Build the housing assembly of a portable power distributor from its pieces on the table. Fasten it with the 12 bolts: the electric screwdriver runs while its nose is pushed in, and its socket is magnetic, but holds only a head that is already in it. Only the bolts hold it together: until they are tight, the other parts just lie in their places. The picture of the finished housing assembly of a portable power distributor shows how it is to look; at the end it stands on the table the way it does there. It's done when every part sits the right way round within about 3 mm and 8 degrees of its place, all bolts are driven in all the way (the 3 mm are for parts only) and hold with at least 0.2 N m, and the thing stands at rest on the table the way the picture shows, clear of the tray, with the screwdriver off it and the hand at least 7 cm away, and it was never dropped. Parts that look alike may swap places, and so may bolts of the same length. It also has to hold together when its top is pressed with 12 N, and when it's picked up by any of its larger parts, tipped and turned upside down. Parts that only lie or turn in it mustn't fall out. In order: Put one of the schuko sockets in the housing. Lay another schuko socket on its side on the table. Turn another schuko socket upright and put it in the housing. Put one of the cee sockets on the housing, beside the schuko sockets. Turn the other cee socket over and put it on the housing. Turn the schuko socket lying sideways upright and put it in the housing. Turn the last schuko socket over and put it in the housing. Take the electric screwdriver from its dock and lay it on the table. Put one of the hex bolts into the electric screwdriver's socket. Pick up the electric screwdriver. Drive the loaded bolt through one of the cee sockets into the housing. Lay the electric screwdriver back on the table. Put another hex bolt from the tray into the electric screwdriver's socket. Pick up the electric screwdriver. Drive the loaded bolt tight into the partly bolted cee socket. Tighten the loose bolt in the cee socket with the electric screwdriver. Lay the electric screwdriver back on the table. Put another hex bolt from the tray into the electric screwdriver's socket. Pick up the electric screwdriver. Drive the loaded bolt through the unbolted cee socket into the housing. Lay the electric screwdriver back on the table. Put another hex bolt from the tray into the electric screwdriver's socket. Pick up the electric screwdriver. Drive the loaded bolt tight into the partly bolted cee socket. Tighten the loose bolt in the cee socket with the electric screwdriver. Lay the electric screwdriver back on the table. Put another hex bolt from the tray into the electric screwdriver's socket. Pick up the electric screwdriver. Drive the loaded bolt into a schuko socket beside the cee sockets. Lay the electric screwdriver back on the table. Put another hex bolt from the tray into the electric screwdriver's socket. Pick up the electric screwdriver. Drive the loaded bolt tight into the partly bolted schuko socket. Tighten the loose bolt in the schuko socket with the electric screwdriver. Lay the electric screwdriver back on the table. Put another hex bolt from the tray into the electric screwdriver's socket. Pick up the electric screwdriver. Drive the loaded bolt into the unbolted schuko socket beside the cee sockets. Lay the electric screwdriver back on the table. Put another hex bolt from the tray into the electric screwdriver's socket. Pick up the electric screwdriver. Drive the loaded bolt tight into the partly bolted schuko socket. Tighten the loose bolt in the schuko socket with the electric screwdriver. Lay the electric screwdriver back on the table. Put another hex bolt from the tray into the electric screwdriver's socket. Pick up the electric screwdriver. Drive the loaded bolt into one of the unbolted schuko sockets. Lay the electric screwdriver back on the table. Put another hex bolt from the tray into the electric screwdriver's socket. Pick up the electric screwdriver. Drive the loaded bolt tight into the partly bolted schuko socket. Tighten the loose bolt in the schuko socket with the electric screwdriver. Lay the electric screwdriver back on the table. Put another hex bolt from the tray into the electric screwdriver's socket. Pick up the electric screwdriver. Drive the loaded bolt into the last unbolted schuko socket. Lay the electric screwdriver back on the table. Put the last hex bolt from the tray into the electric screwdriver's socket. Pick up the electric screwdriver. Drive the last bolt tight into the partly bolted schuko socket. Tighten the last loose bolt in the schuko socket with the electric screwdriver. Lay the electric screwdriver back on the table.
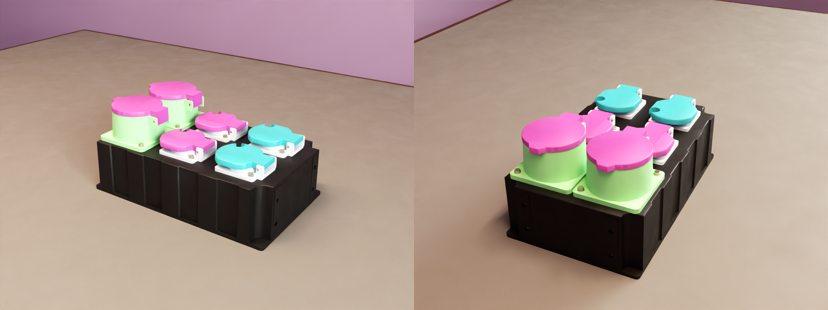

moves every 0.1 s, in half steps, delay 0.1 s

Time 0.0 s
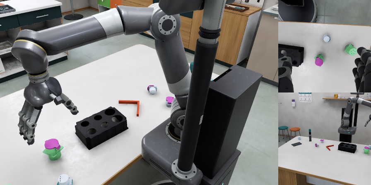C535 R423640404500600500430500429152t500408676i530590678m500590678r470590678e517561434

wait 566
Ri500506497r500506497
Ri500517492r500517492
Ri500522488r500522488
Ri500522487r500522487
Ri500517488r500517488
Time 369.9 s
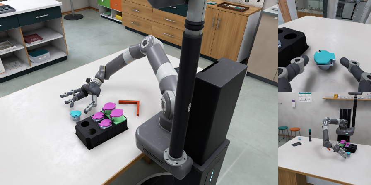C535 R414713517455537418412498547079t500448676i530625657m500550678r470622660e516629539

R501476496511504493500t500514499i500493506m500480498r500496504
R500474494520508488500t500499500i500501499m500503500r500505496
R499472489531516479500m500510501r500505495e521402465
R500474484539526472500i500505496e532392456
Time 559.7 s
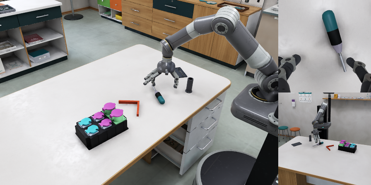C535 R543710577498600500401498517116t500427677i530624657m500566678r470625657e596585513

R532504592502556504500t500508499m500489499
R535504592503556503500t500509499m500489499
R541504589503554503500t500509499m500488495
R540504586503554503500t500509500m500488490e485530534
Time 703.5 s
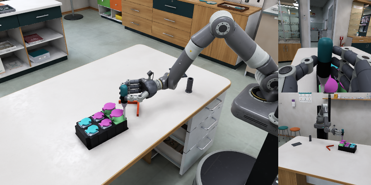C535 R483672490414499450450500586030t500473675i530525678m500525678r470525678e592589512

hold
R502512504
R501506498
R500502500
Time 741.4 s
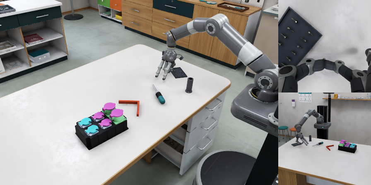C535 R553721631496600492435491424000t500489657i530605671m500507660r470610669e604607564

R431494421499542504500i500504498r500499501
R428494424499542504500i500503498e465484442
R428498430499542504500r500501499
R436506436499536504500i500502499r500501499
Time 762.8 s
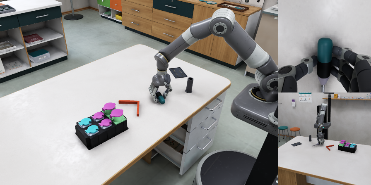C535 R534723558500600500404500474030t500472675i530525677m500525678r470525678e594587515

hold
hold
hold
hold
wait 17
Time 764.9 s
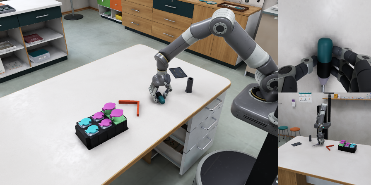C535 R534723558500600500404500474030t500472675i530525677m500525678r470525678e594587515

hold
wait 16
R500490500498500499500
R498478499
R488462493493506499500
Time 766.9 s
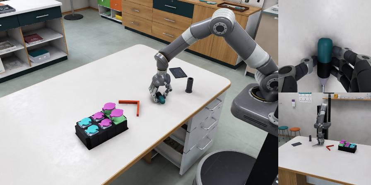C535 R534722558500600499404500474030t500472675i530525677m500525678r470525678e594587516

R476448485486512498500e504496501
R464438478478518498500
R456430466473524495500
R450426460467528496500
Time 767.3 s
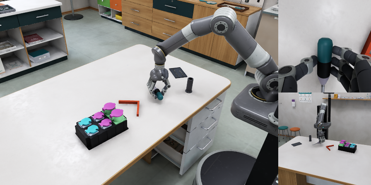C535 R530713555501599489402499482030t500472675i530525677m500525678r470525678e595586516

R444426455463530498500
R440428453460532501500
R442430451461532503500
R443432447462530505500
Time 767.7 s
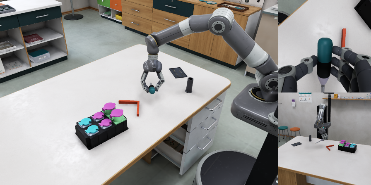C535 R516695543496592461400499507030t500472675i530525677m500525678r470525678e594589524

R443430447461532506500
R446430447461532509500
R451430449463532513500e513486503
R450428450463532516500
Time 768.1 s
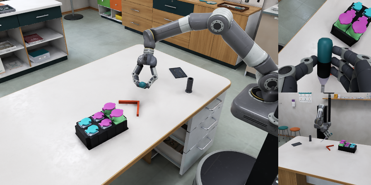C535 R505682533483579441404500528030t500472675i530525677m500525678r470525678e595589526

R446430449463532516500
R446434449465532517500
R447438448466532521500
R445442444468534523500
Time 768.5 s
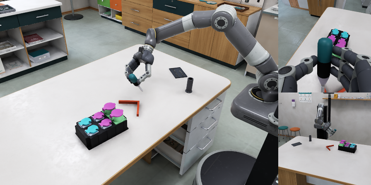C535 R493667521459558429413500550030t500472675i530525677m500525678r470525678e599585525

R444450443468534526500
R442462438470534530500
R445472435472536531500e510492506
R447488435473534529500
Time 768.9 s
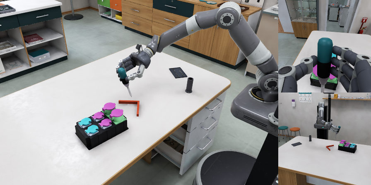C535 R480656509434531432428499569030t500472675i530525677m500525678r470525678e602581522

R453500445477532528500
R459514455482526521500
R470518464487518515500
R484516482494512510500
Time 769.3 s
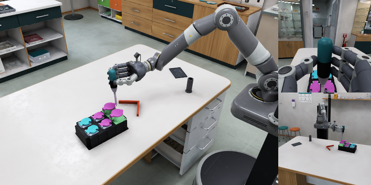C535 R468655497416505445445500584030t500472675i530525677m500525678r470525678e598584522

R494514492
R501508496499502502500
R501500498
hold
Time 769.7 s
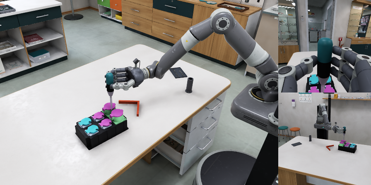C535 R466658494414500450450500586030t500472675i530525677m500525678r470525677e595588521

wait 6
Rm500486495
hold
hold
hold
hold
hold
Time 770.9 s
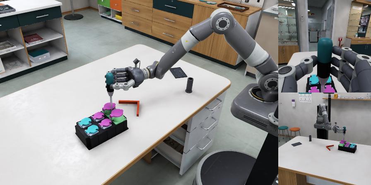C535 R466658494414500450450500586030t500472675i530525677m500525677r470525677e595588521

hold
hold
hold
hold
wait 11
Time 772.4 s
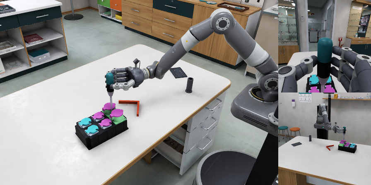C535 R466658494413500450450500587030t500472675i530525677m500525677r470525677e595588521

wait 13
Ri500487496
hold
hold
hold
hold
hold
hold
hold
hold
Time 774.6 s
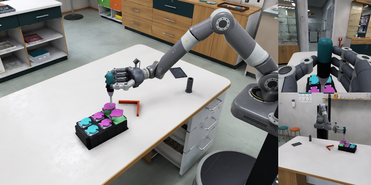C535 R466658494413500450450500587030t500472675i530525677m500525677r470525677e595588521

hold
hold
Rr500487496
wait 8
Rt500523492
hold
Rm500487496
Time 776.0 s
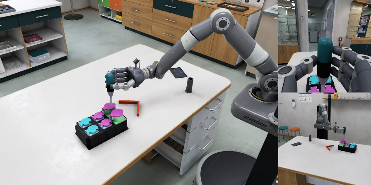C535 R466658494413500450450500587030t500472675i530525677m500525677r470525677e595588521

hold
hold
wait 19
R498498499
R494498495
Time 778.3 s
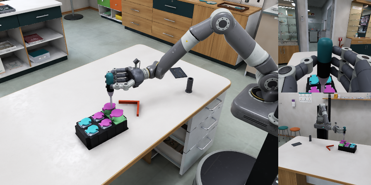C535 R466658494413500450450500587030t500472675i530525677m500525677r470525677e595588521

R492500491
R492502491
R494510495
R497518495
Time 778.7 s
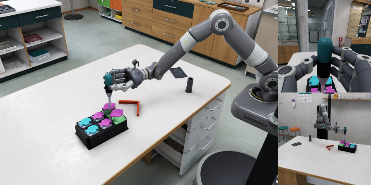C535 R464658493414500450450500586030t500472675i530525677m500525677r470525677e594589521

R498526496
R500528497
R500528500
R500522503
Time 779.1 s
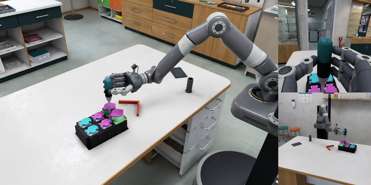C535 R463664492414500450450500586030t500472675i530525677m500525677r470525677e591592521

R500516503
R502508501
R503502503
R502502504
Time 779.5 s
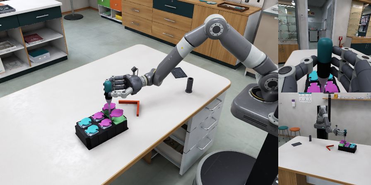C535 R463668492414500450450500586030t500472675i530525677m500525677r470525677e589594521

R499502502
R495500496
R500498494
R507498495
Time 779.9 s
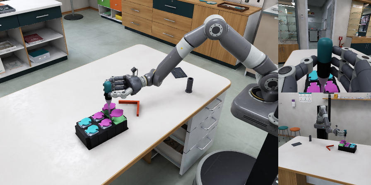C535 R463668492414500450450500586030t500472675i530525677m500525677r470525677e589595522

R507500501
R502500507
hold
R496500502
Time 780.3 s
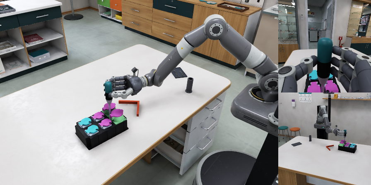C535 R464669493413500450450500587030t500472675i530525677m500525677r470525677e589595522

R500500494
R505500494
R506498500
R502496507
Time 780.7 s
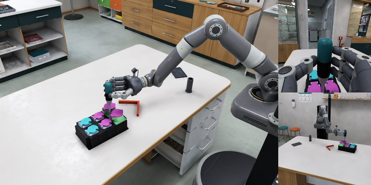C535 R464669492413500450450500587030t500472675i530525677m500525677r470525678e589595522

R496498505
R494498500
R497500497
R503500500
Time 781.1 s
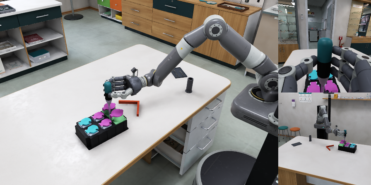C535 R463669492414500450450500586030t500472675i530525677m500525677r470525677e588595522

hold
hold
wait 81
R503500500
R503502500
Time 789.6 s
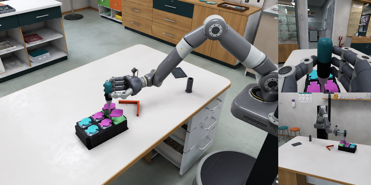C535 R463669492413500450450500587030t500472675i530525677m500525677r470525678e588595522

R499502502
R497502503
R498500499
R502498494
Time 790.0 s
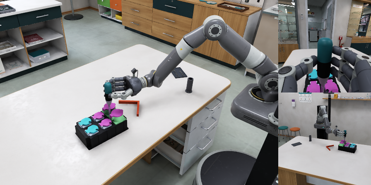C535 R463670493414500450450500586030t500472675i530525677m500525677r470525677e588596522

R505498497
R507498504
R502498507
R496500505
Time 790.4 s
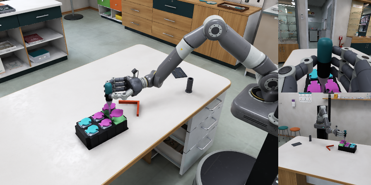C535 R464670492413500450450500587030t500472675i530525677m500525677r470525678e588596522

R497500497
R501500493
R505500494
R507500501
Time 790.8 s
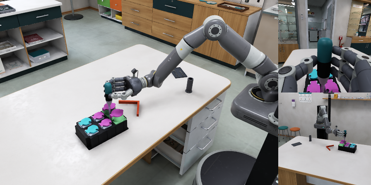C535 R464670492413500450450500587030t500472675i530524677m500525677r470525678e588596522

R502498504
R493498505
R493500499
R498498496
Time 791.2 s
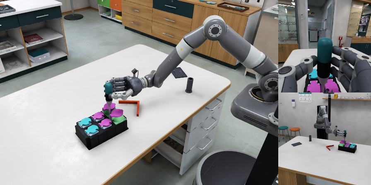C535 R463670492414500450450500586030t500472675i530525677m500525677r470525678e588596522

R505500497
R509500502
R505500504
R499500502
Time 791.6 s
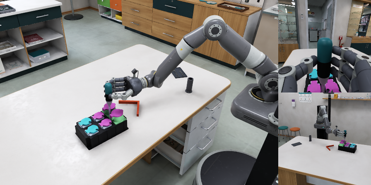C535 R464670492413500450450500587030t500472675i530524677m500525677r470525678e588596522

R497500500
hold
hold
hold
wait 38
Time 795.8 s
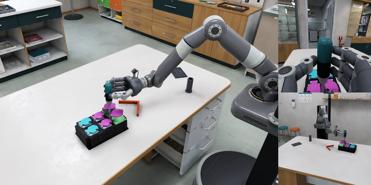C535 R464671492413500450450500587030t500472675i530524677m500525677r470525678e588596522

hold
hold
hold
hold
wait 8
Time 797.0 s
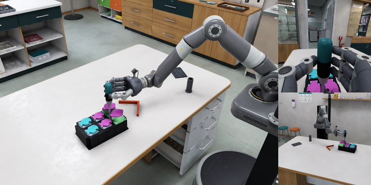C535 R464671492413500450450500587030t500472675i530524677m500525677r470525678e588596522

hold
hold
hold
hold
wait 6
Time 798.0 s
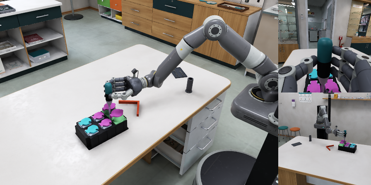C535 R464671492413500450450500587030t500472675i530524677m500525677r470525678e588596522

hold
hold
hold
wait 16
R500502500
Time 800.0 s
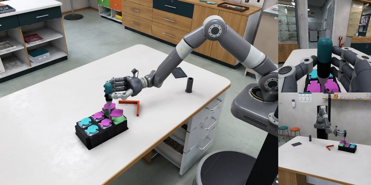C535 R464671492413500450450500587030t500472675i530524677m500525677r470525678e588596522

R502508501
R502512501
R502514501
hold
